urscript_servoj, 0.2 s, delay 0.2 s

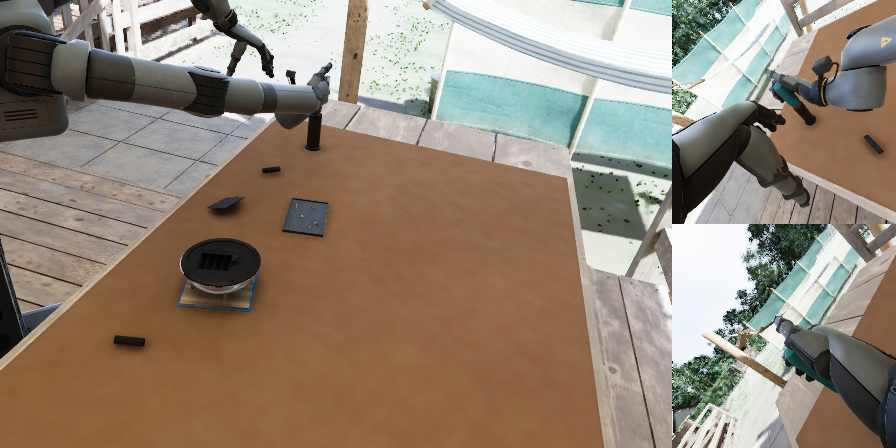R joints 75 28 -81 39 -135 -22 -45, 794 50 954, 20 98 0, 98 -20 -1, 0, tips 70 94 79, 25 57 94, 6 53 93, -14 55 92. L joints 89 54 -71 93 -112 75 -119, 605 43 990, 0 0 -100, -100 0 0, 96, tips 17 13 122, 29 -106 123, 6 -107 125, -18 -107 121. Torso joints 577. Base. Camera 18 -1288 1478, 48 69 -55, 85 -51 10
servoj([1.3023, 0.4879, -1.4184, 0.6884, -2.3542, -0.3884, -0.7924]) # right
rq_move(255) # right
set_thumb([0.070, 0.094, 0.079]) # right
set_index([0.025, 0.057, 0.094]) # right
set_middle([0.006, 0.053, 0.093]) # right
set_ring([-0.014, 0.055, 0.092]) # right
servoj([1.5558, 0.9489, -1.2448, 1.6290, -1.9547, 1.3013, -2.0721]) # left
rq_move(0) # left
set_thumb([0.017, 0.013, 0.122]) # left
set_index([0.029, -0.106, 0.123]) # left
set_middle([0.006, -0.107, 0.125]) # left
set_ring([-0.018, -0.107, 0.121]) # left
set_torso([0.577])
set_base([0.000, 0.000, 0.0000])

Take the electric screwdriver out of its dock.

servoj([1.3007, 0.5006, -1.4154, 0.7124, -2.3449, -0.3684, -0.7980]) # right
set_thumb([0.067, 0.095, 0.079]) # right
set_index([0.025, 0.054, 0.090]) # right
set_middle([0.006, 0.050, 0.088]) # right
set_ring([-0.014, 0.052, 0.089]) # right
servoj([1.5566, 0.9504, -1.2443, 1.6327, -1.9549, 1.3027, -2.0699]) # left
set_base([0.000, 0.000, 0.0001])
